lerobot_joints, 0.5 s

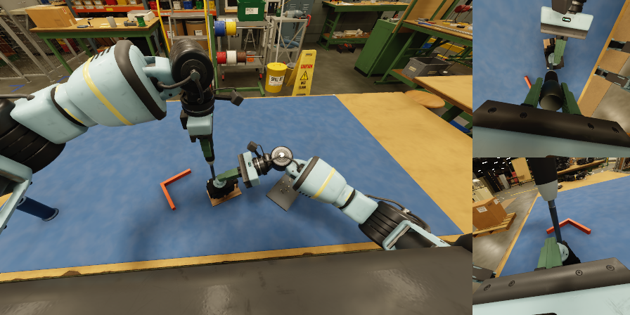R joints 62 27 -55 90 -69 52 -71, 470 24 887, -9 95 -29, 100 9 0, 0. L joints 113 20 -79 95 -90 101 -15, 483 52 1027, 0 0 -100, -100 0 0, 35. Torso joints 437. Base. Head -4 50. Camera 172 -6 1344, 64 -5 -76, -7 -100 0
{"right_j1.pos": 62.5, "right_j2.pos": 27.4, "right_j3.pos": -54.9, "right_j4.pos": 90.1, "right_j5.pos": -69.0, "right_j6.pos": 52.3, "right_j7.pos": -70.6, "right_grip.pos": 0, "left_j1.pos": 112.6, "left_j2.pos": 19.7, "left_j3.pos": -78.5, "left_j4.pos": 95.0, "left_j5.pos": -89.7, "left_j6.pos": 100.9, "left_j7.pos": -14.6, "left_grip.pos": 31, "t1.pos": 437.1, "forward.pos": 0.0, "left.pos": 0.0, "turn_left.pos": 0.0, "pan.pos": -4.1, "tilt.pos": 49.9}

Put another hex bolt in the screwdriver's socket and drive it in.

{"right_j1.pos": 62.7, "right_j2.pos": 27.4, "right_j3.pos": -55.3, "right_j4.pos": 89.7, "right_j5.pos": -69.5, "right_j6.pos": 52.4, "right_j7.pos": -70.2, "right_grip.pos": 0, "left_j1.pos": 112.1, "left_j2.pos": 20.0, "left_j3.pos": -78.8, "left_j4.pos": 95.2, "left_j5.pos": -90.2, "left_j6.pos": 100.5, "left_j7.pos": -14.7, "left_grip.pos": 0, "t1.pos": 436.6, "forward.pos": 0.1, "left.pos": -0.2, "turn_left.pos": 0.0, "pan.pos": -4.1, "tilt.pos": 50.0}
